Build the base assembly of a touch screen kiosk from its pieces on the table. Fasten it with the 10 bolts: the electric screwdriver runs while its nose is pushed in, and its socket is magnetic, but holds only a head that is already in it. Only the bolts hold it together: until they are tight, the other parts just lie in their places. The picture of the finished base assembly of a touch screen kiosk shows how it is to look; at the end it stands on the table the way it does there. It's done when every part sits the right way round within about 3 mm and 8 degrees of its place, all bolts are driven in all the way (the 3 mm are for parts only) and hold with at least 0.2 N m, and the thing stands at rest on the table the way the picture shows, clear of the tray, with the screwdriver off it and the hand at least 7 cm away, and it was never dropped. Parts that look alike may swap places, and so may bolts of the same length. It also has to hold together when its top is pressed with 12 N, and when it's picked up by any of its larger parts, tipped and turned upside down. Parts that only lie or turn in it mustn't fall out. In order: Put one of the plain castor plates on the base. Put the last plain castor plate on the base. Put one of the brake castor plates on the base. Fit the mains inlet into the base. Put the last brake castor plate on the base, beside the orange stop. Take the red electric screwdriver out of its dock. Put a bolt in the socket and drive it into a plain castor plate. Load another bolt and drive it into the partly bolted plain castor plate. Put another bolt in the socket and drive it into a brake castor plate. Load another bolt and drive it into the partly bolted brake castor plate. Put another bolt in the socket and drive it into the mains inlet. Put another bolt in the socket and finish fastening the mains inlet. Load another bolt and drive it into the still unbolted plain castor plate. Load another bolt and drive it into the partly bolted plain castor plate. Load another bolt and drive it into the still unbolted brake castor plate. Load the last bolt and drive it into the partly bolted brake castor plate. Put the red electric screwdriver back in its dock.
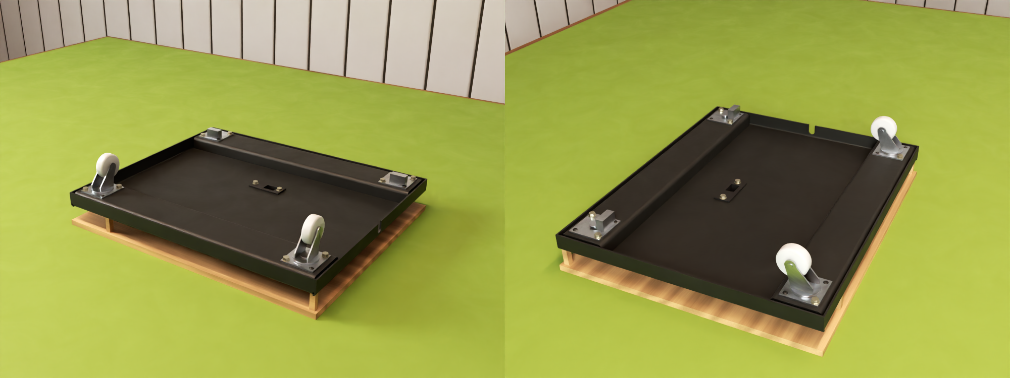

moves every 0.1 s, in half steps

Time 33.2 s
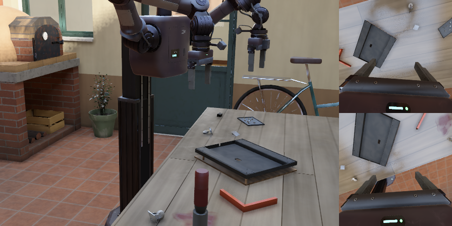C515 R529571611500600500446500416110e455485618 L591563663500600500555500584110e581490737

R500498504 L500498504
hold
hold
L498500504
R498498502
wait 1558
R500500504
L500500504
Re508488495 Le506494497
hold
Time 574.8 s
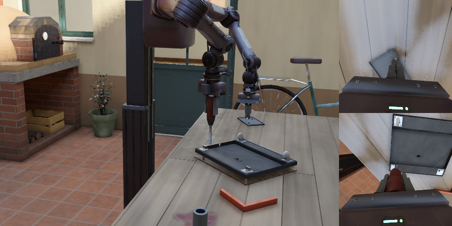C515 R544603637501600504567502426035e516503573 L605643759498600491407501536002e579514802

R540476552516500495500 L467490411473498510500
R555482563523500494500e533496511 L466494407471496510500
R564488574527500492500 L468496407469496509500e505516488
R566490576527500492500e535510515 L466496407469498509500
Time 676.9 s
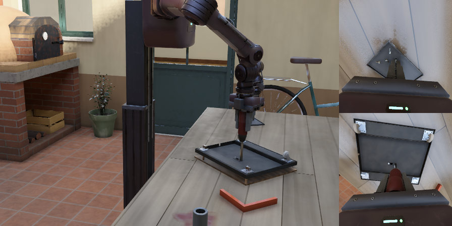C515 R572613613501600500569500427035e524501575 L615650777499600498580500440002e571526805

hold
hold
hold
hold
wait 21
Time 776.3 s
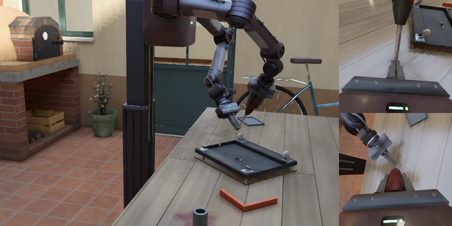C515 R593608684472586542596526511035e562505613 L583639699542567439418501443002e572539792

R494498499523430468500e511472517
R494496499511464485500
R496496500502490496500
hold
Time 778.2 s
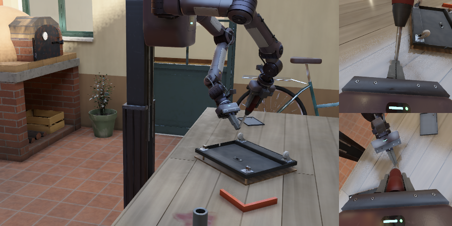C515 R593608684473586542593513535035e563501615 L583638698542567439417501443001e572539792

hold
hold
hold
hold
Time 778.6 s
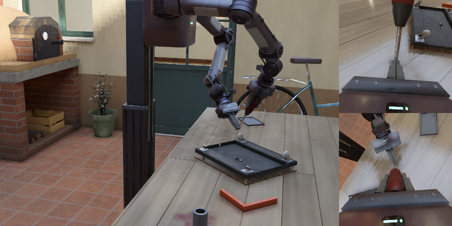C515 R593608684472586542593513535035e563501615 L583638698542567439418501443001e572539792

hold
hold
hold
hold
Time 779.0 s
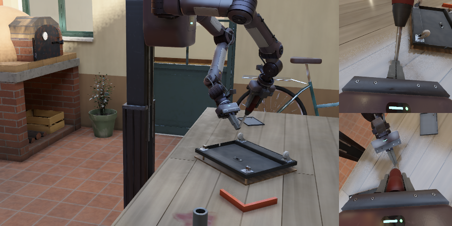C515 R593608684472586542593513535035e563501615 L583638698542567439418501443001e572539792

hold
hold
hold
hold
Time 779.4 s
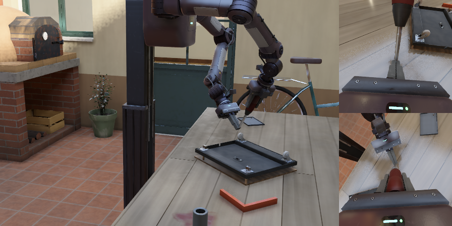C515 R593608684472586542593513535035e563501615 L583638698542567439417501443001e572539792

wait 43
L498500498500500500514
L498500498500500500508
hold
hold
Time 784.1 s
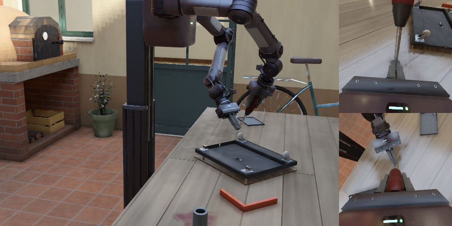C515 R593608684473587542593513535035e563501615 L583639698542567439417501444002e572540792

hold
hold
R498496498
R498490496
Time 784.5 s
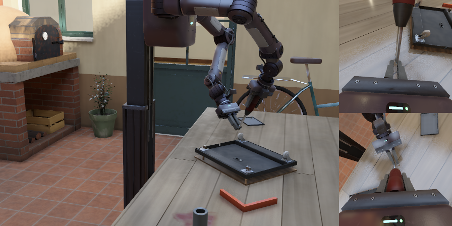C515 R593608684472586542593513535035e564501615 L584639698542567439418501443009e572540792

R501482490 L496498500
R500474478498504500500 L494494503
R495468463496508500500 L491492509498496502505
R487462445494514499500 L494490522495486512500
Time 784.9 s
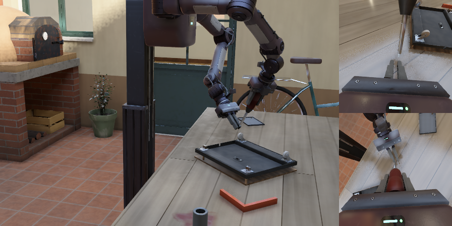C515 R593603679473587541594514532035e562497611 L583638699543567439418500442009e572539793

R480458430492520499500 L495490532492476521500
R475460418488526501500 L503488540487462531500
R473464411486528501500 L508488545482450543505
R475470410486528501500e447470443 L514490549480442548497
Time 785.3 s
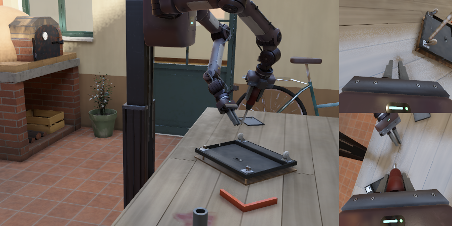C515 R589595662481591538598515513035e551490595 L584636708542571444440476424014e568534801

R478478408486528501500 L518490552480438552500e487462537
R478486408486530501500 L520492552479434554500
R474490405486530501500e436506448 L520492548479432554507
R472494403486530501500 L518496550480432550500
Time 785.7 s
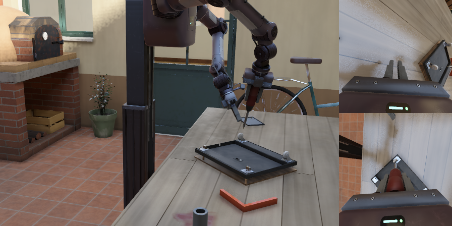C515 R584592641489594531598515488035e537487584 L588634719537580452498449414011e565527809

R470492405486530499500 L520496550480430546500
R470490405484530499500e433510462 L520498552482426545500
R468492403484530501500 L522498554484424545500
R468496403486530501500 L522502554486424543500
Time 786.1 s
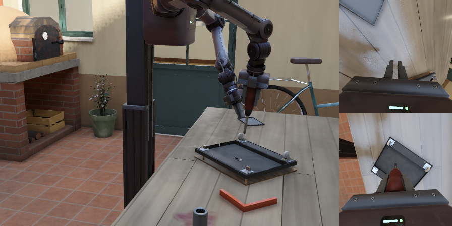C515 R578590620496598521593512464035e521489575 L593634731533585460559448438011e561521813

R470500405486530501500 L518504554486424543500
R472506407484530501500e445516485 L518502554487422541500
R471514409484530499500 L520502554489422539500e499490508
R471520411486530499500 L520500554489420535500
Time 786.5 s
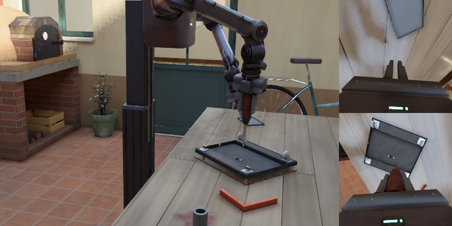C515 R571593599499599511582507443035e508492571 L597635742526591468595469489011e560518816

R473524413486528501500 L524500554491418531500
R476532428488522501500e478526496 L518504554493418532500
R484530447490518499500 L520500552494418530500e504496498
R491528467494512499500e500516500 L520500552496416528500
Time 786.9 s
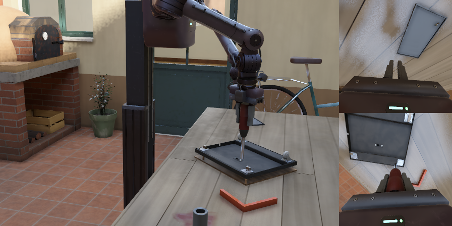C515 R567600583500600502570501428035e502495570 L602635754521595478587493549011e559516817

R497526484 L520502552496416526500
R496518496498502500500 L517504556496416524500
R500506502 L519504556498414522500e509500493
R498502502 L517510556500414518500
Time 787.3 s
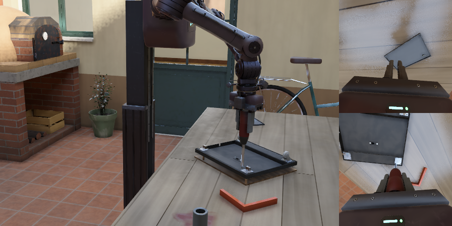C515 R567604580501600500568500427035e503497570 L607636766514598487539507592011e560516817

L520512554503414514500
L518514552503412514500
L520512550505412514500
L516518546505422512500
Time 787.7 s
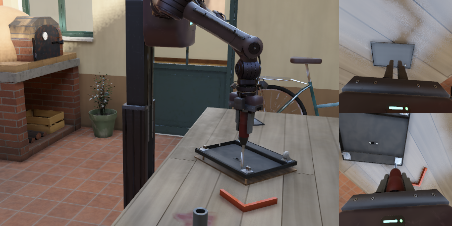C515 R567605580501600500568500427035e503497570 L612639777508600497473506596011e562519814

L515522541503432510500
R498496502 L511524531503448506500e518520479
L508524521502466504500
L503520510502482502500
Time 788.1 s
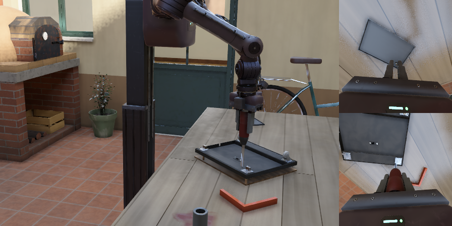C515 R567605580501600500568500427035e503497570 L615644784503600501437501578011e565524811

L498518506
hold
L498502502
hold
hold
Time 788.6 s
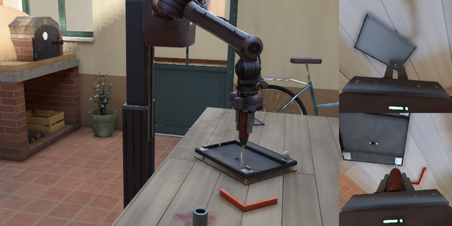C515 R567605580501600500568500427035e503497570 L615647785502600502435500576011e565526809

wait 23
R498498500
R498502500 L500502502
R496506500 L500504504498500500500
R496504500 L498508504
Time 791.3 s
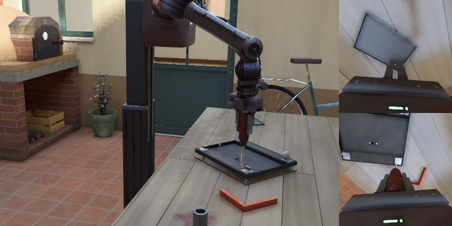C515 R567606580501600501568500427035e503497570 L615648785502600501435501576011e565526809

L498510504
R498498502 L498510502
L498508500
R498498502 L498504500
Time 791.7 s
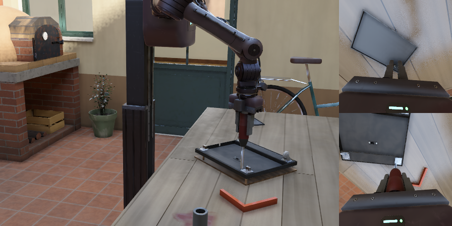C515 R567606580501600500568500427035e504497570 L615650785502600501435501576011e565527808

L498502502500500500489
R496498502
R494498501
R496500498
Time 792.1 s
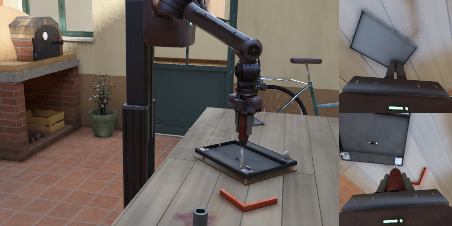C515 R566606580501600500568499427035e503497570 L615650785502600501435501576006e566527808

hold
R502500498
R502500502
R502500504
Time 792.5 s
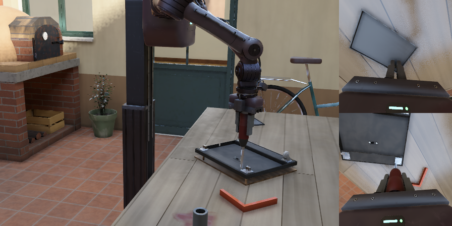C515 R567606580500600501568500427035e504497570 L615650785502600501435501576006e566527808

R498500506
R496500504
R494500499
R494500498 L500500500
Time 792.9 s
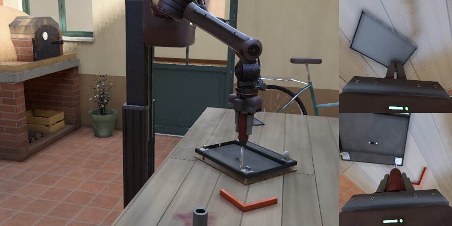C515 R566606580501600500568499427035e503497570 L615650785502600501435501576006e566527808

R498500496
R502500498
R504500500
R500500502
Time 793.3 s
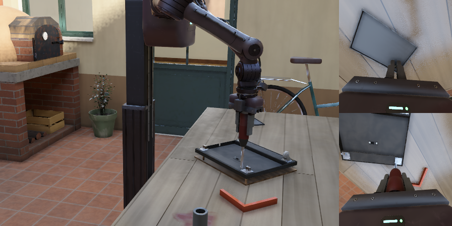C515 R567606580500600501568500427035e504497570 L615650785502600501435501576006e566527808

R498502502
hold
hold
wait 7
R498500500
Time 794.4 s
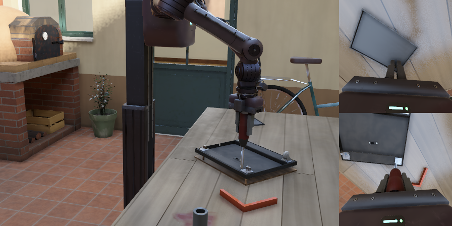C515 R567606580501600500568500427035e504497570 L615650785502600501435501576006e566527808

R498496500
R498492500
R500488502
hold
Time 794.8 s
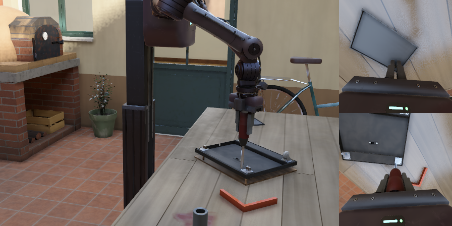C515 R567605580501600501568500427035e503497570 L615650785502600501435501576006e566527808

hold
hold
hold
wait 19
R498500500
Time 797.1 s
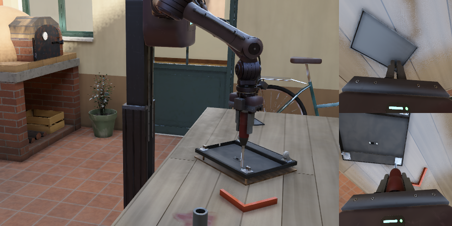C515 R567605580501600501568500427035e503497570 L615650785502600501435501576006e566527808

R496502500
R496502502
R498502504
R498500506
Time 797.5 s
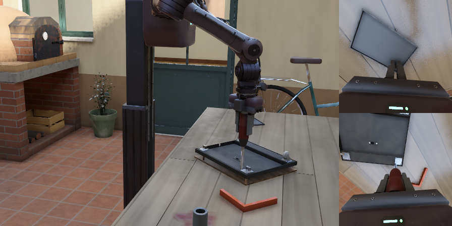C515 R567606580501600500568500427035e504497570 L615650785502600501435501576006e566527808

R498498504
R500498500
R502500496
R499500494
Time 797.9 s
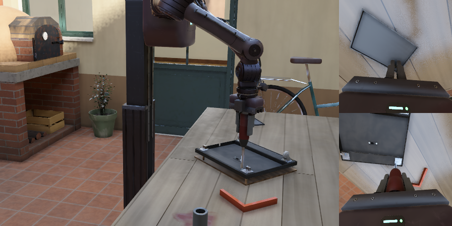C515 R567607580500600501568500427035e504497570 L615650785502600501435501576006e566527808

R494498496
R494496499
R494496505
R498496506
